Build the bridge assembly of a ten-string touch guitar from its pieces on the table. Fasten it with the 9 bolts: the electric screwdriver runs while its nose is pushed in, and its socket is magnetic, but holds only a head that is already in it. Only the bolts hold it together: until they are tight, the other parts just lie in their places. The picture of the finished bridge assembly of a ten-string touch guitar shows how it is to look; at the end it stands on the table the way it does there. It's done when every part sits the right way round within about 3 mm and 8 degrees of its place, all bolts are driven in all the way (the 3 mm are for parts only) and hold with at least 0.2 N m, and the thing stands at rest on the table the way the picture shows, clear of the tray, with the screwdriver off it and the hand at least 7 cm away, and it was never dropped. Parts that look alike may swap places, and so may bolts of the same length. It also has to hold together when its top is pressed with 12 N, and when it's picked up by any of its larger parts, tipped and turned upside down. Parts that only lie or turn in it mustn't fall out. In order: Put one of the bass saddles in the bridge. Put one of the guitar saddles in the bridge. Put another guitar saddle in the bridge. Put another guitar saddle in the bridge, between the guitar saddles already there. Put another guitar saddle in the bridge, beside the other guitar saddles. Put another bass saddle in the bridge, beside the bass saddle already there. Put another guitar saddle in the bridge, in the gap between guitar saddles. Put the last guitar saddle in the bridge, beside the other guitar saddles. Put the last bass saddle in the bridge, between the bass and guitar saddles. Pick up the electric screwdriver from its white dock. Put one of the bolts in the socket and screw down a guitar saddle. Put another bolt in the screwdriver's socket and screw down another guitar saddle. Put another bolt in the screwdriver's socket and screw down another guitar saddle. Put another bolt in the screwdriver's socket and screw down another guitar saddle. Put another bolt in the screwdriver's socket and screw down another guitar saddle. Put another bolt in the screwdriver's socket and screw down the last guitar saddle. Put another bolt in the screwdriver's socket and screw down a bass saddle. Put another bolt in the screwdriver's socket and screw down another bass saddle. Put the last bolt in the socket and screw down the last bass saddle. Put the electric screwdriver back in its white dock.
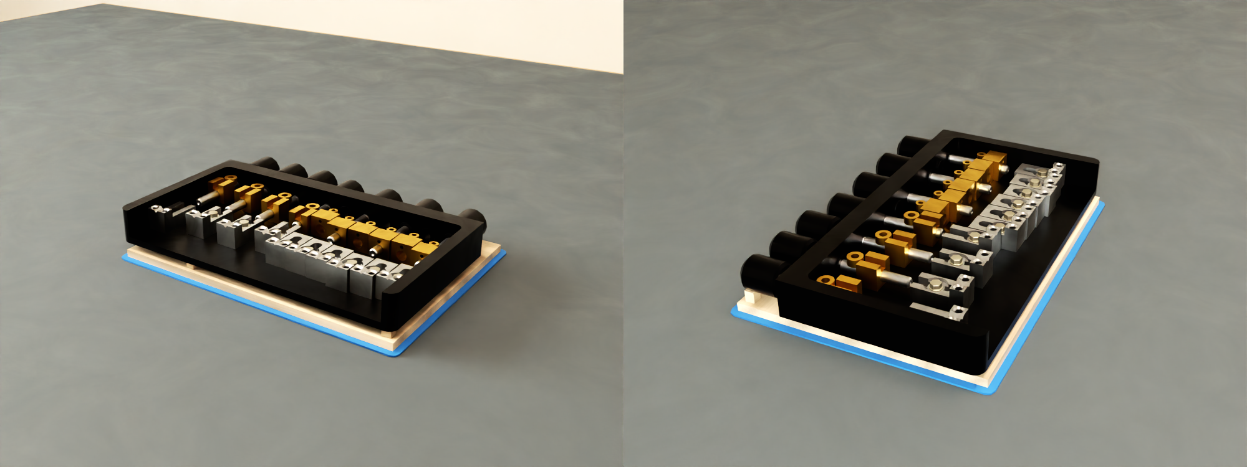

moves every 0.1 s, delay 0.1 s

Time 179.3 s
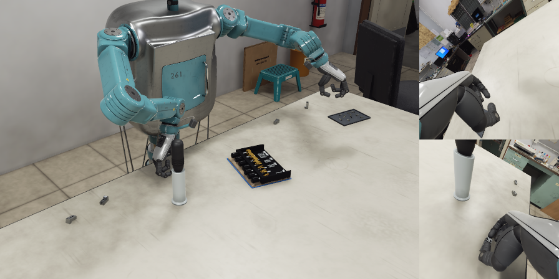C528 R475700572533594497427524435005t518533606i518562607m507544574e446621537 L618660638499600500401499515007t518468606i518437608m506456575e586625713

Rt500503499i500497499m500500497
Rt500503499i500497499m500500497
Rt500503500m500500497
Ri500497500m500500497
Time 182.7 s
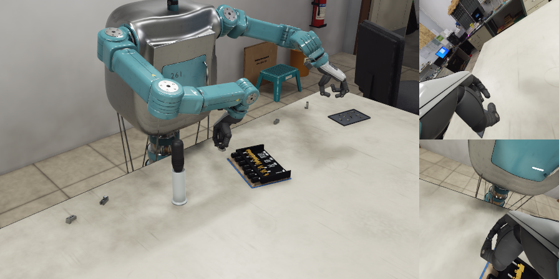C528 R515685588489590458464535586000t518537606i519557607m507545563e475624552 L618660638499600500401499515007t518468606i518437608m506456575e586625713

R527500508498532500500i501495498e511499510
R526501508498532499500
R526502508498532499500
R527503508498532500500
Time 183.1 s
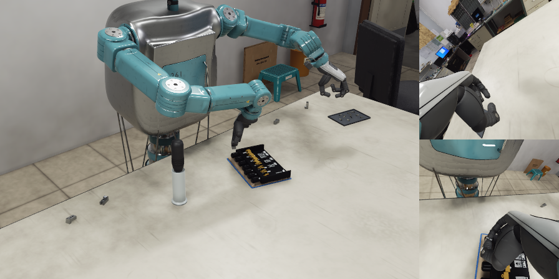C528 R527685592469589466508538592000t518537606i519557607m507545563e479624556 L618660638499600500401499515007t518468606i518437608m506456574e586625713

R527504507498532501500
R527504507498533501500
R526504507498533501500e508499509
R526505507499532501500
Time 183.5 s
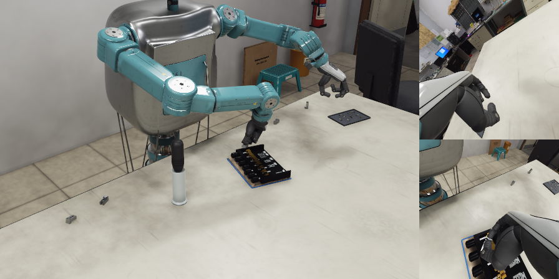C528 R536686595456587480544541580000t518537606i519557607m507545563e484626562 L618660638499600500401499515007t518468606i518437608m506456575e586625713

R525507507499532501500
R523508507499530501500
R518508505499525501500
R513506503499517500500t501505498
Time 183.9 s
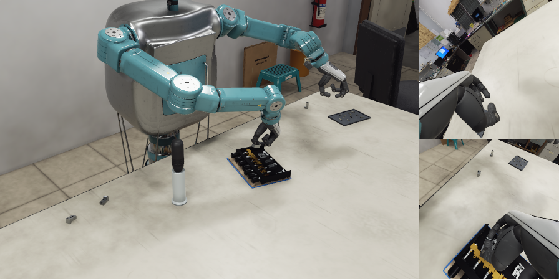C528 R549689599449586504577544546000t518537606i519557607m507545563e487626566 L618660638499600500401499515007t518468606i518437608m506456574e586625713

R506503501499508499500
hold
R500500500i501495497
hold
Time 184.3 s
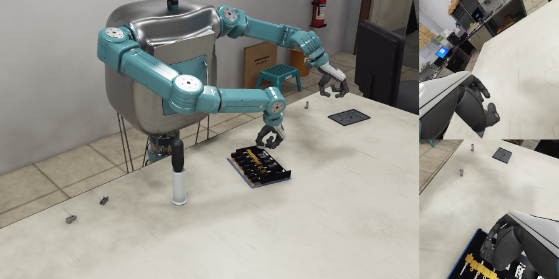C528 R552691600450586511583544533000t518537606i519557607m507545563e488627568 L618660638499600500401499515007t518468606i518437608m506456575e586625713

hold
hold
hold
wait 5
R500503499
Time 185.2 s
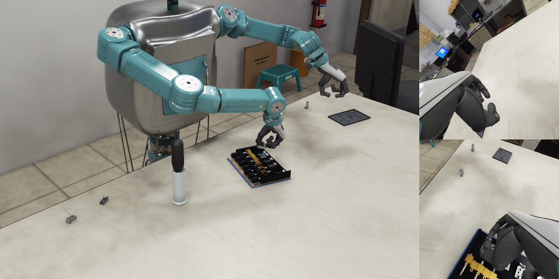C528 R552691600450586511583544533000t518537606i519557607m507545563e488627568 L618660638499600500401499515007t518468606i518437608m506456574e586625713

R500507499
R500509500
R500508500
R500507500501500499500
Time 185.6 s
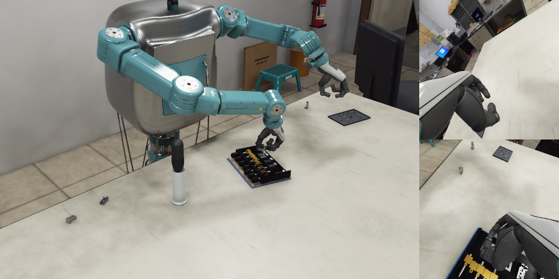C528 R552693600450586511583544533000t518537606i519557607m507545563e488628568 L618660638499600500401499515007t518468606i518437608m506456575e586625713

R500506500501500498500
R499505499502500494500
R499503499504500490500
R498502499505500489500e482506481
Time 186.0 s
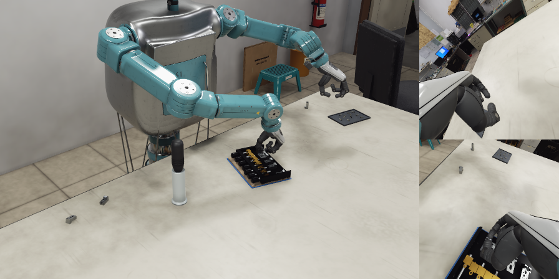C528 R552696600456589513586538534000t519537606i519557607m507545563e486630567 L618660638499600500401499515007t518468606i518437608m506456575e586625713

R498502499505500490500t500505498
R499501499503500493500t500502499i500498499
Rt500499500i500501500
hold
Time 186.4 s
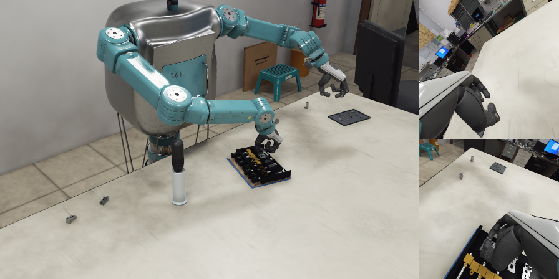C528 R552696600467593518590525536000t519537606i519557607m507545563e479633561 L618660638499600500401499515007t518468606i518437608m506456574e586625713

Rt500498500i500502500
Rt500498500i500502500
Rt500499500m500500501
R500500500500500502500t499496501i499504501m500499505
